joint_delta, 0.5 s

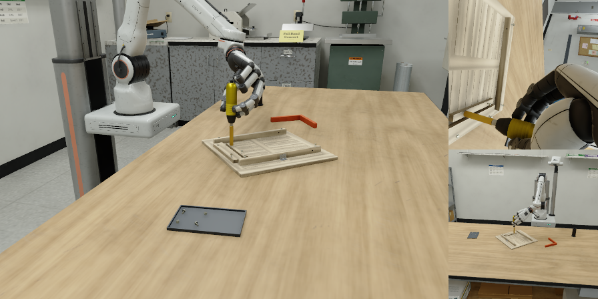R joints 9 10 120 -96 53 34, 560 -285 898, -26 -75 -61, 96 -28 -6, 24, tips 19 41 177, 34 88 177, 9 84 177, -14 61 80, -31 59 72. Torso joints 380. Base. Camera 857 -1341 1167, -28 90 -34, 96 29 -1

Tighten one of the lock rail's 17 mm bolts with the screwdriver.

R501504501500502501485t508538486i497483495m499484493r500499500l500500501 B500500500
